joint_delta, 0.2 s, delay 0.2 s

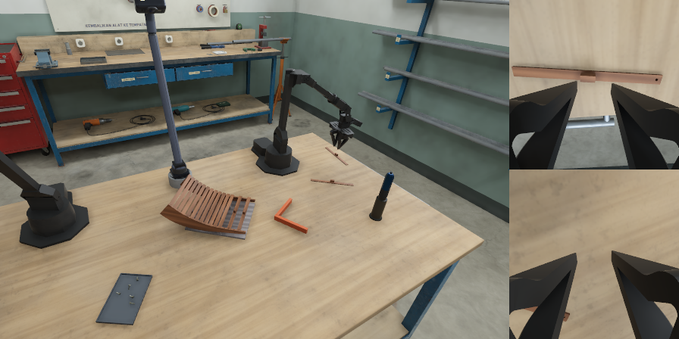R joints -27 25 87 10 81 -14, 443 -623 68, -12 26 -96, 28 94 22, 32. L joints -79 3 120 0 57 3, 122 790 57, 0 0 -100, -99 14 0, 32. Camera 1048 -253 751, -72 43 -54, 49 87 4

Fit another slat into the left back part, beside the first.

R428633276455621705501
